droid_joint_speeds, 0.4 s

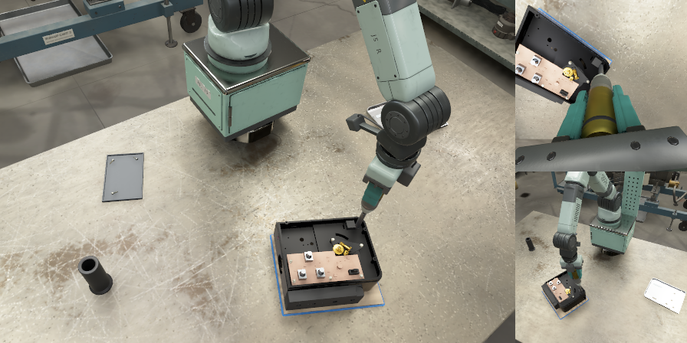R joints 8 34 10 104 0 42 -19, 475 -17 223, -1 10 -100, -31 94 10, 33. Camera 662 -489 829, -46 40 -80, 57 82 8

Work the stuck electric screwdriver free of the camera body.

[0.00, 0.01, 0.00, -0.02, 0.01, 0.02, -0.01, 1.00]
